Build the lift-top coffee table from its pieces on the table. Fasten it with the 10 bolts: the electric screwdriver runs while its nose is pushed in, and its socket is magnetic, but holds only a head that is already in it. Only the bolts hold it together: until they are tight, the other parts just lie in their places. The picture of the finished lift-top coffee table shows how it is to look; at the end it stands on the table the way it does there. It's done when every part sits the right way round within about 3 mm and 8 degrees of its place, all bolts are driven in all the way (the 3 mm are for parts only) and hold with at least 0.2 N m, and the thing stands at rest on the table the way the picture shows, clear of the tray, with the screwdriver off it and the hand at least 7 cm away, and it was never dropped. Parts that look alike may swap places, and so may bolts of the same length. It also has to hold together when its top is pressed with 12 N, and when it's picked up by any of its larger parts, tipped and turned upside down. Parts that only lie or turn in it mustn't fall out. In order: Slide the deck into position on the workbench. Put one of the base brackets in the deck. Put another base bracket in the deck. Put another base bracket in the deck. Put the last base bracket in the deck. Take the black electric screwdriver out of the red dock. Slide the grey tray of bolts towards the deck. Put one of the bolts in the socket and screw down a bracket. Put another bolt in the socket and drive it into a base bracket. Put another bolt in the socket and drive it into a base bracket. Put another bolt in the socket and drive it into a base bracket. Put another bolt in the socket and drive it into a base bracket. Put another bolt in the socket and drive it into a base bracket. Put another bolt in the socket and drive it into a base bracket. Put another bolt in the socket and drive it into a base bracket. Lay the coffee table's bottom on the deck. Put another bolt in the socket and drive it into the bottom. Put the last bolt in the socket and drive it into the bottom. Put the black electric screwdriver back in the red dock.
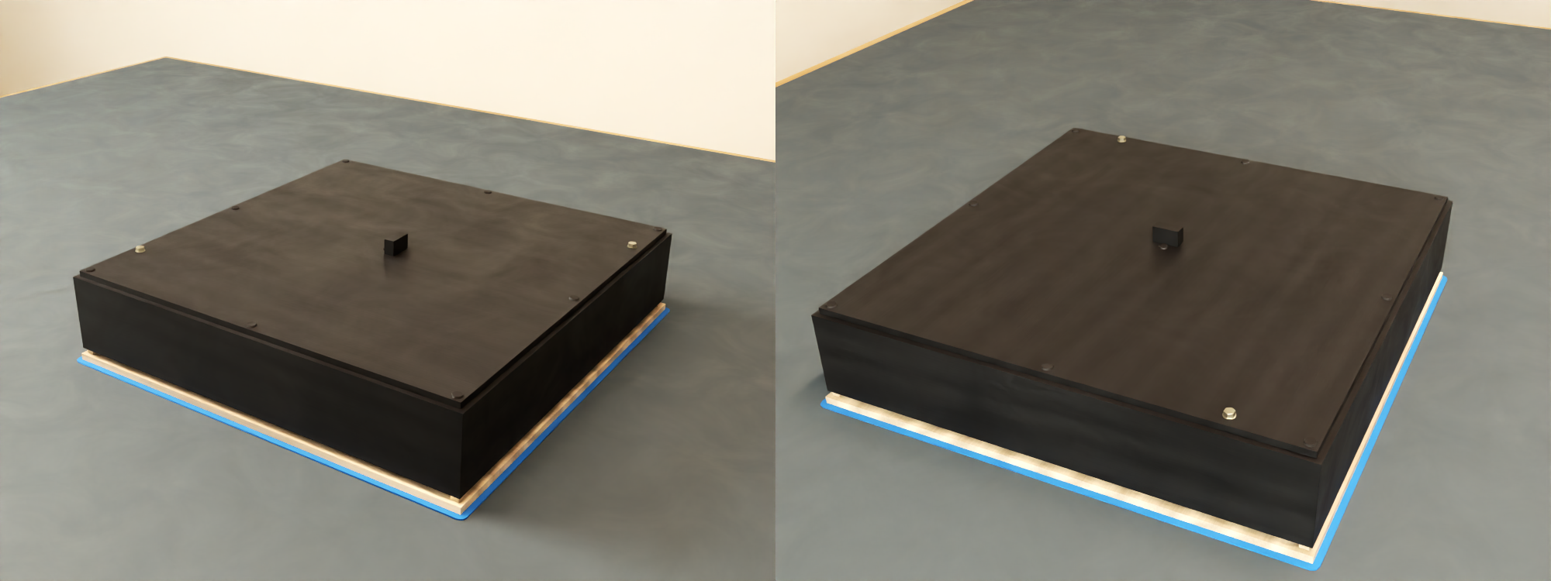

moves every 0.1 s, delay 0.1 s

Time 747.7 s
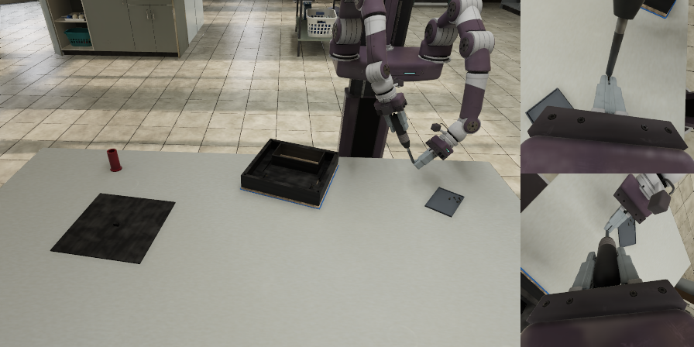C534 R626661560547587488572454449035e593558612 L646698555430571489499515599002e686592587

R499499502491483502500
R500499501490483502500
R500499501491483502500
R500499501491484502500
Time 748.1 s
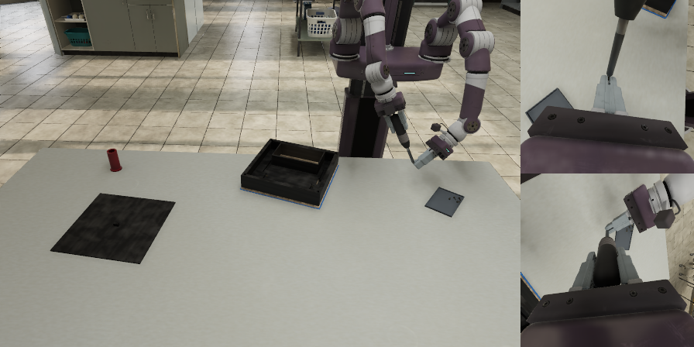C534 R626661560548587488582451471035e593559612 L646698555430571489499515599002e686592587

R500498500491483502500
R500498500490483502500
R501498501490483502500
R501498502490484502500
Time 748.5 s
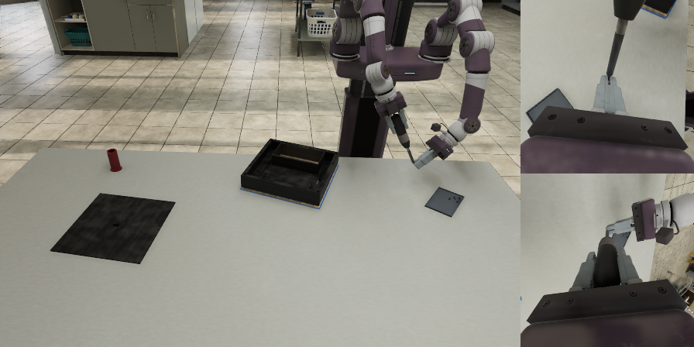C534 R626661560548587488588452499035e593560613 L646698555430571489499515599002e686592587

R501498502491484502500
R501498502491484502500
R500498502491483502500
R499499502491483501500
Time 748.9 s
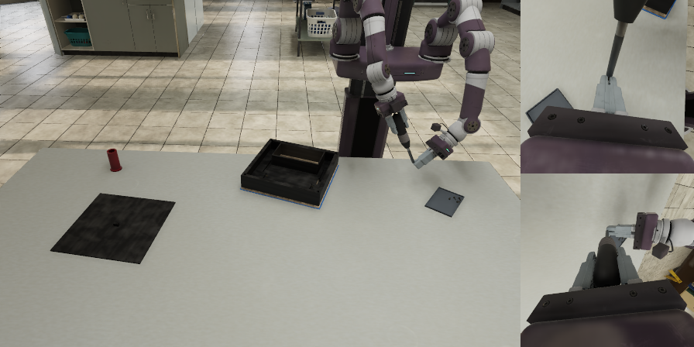C534 R626661560547587488586458529035e593561615 L646697555430571489499515599001e686592587

R499499501491483501500
R500499501491483502500
R501499500491483502500
R501499501491484502500
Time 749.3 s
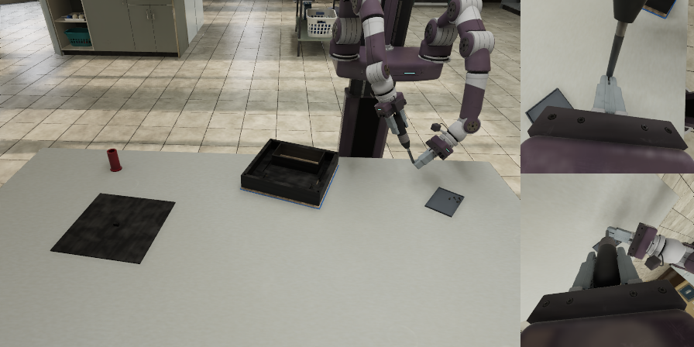C534 R626661560547587488577466554035e593563616 L646698555430571489499515599002e686592587

R501499502491484502500
R500498502490483502500
R500498502490483502500
R500499501491483502500
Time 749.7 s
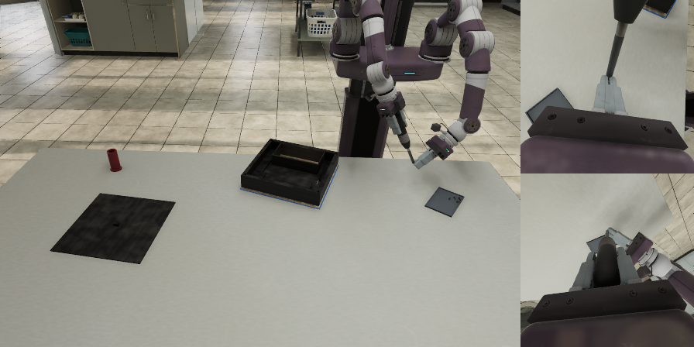C534 R627661560547587487564476573035e593563617 L646698555430571489499515599001e686592587

R501499501491483502500
R500499501491484502500
R500498502491484502500
R500498502491483501500
